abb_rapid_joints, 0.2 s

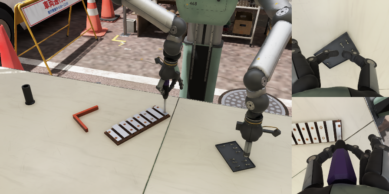R joints 94 19 -110 100 -77 6 22, 463 -98 144, -11 -10 -99, -84 54 4, 21, tips 0 -19 143, 23 77 145, 0 19 145, -23 78 145. L joints 86 19 -126 50 -60 16 -59, 658 271 51, 0 6 -100, 99 -12 0, 6, tips 0 12 129, 23 -102 129, 0 -11 131, -23 -101 131. Torso joints 777. Base. Camera 1496 111 808, -80 -24 -56, -29 96 1
T_ROB_R: MoveAbsJ [94.4,19.0,-110.5,99.9,-77.2,5.8,22.4], vmax, fine, tool0;
T_ROB_R: g_MoveTo 21.0;
T_ROB_R: Set_thumb [0.0,-19.5,143.3];
T_ROB_R: Set_index [23.0,77.4,144.8];
T_ROB_R: Set_middle [0.0,19.2,145.3];
T_ROB_R: Set_ring [-23.0,77.8,145.4];
T_ROB_L: MoveAbsJ [86.0,18.6,-125.5,50.5,-59.6,16.3,-58.8], vmax, fine, tool0;
T_ROB_L: g_MoveTo 5.9;
T_ROB_L: Set_thumb [0.0,12.4,128.7];
T_ROB_L: Set_index [23.0,-102.4,129.3];
T_ROB_L: Set_middle [0.0,-11.2,130.6];
T_ROB_L: Set_ring [-23.0,-100.9,130.8];
Set_torso [776.5];
Set_base [0.0,0.0,0.0];

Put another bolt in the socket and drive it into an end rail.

T_ROB_R: MoveAbsJ [94.0,19.0,-110.8,99.8,-77.0,5.4,22.5], vmax, fine, tool0;
T_ROB_R: g_MoveTo 6.3;
T_ROB_R: Set_thumb [0.0,3.3,133.2];
T_ROB_R: Set_index [23.0,77.5,144.7];
T_ROB_R: Set_middle [0.0,-15.8,127.3];
T_ROB_L: MoveAbsJ [86.0,18.5,-125.6,50.3,-59.6,16.4,-58.8], vmax, fine, tool0;
T_ROB_L: g_MoveTo 6.2;
T_ROB_L: Set_thumb [0.0,12.7,128.8];
T_ROB_L: Set_ring [-23.0,-103.1,129.4];
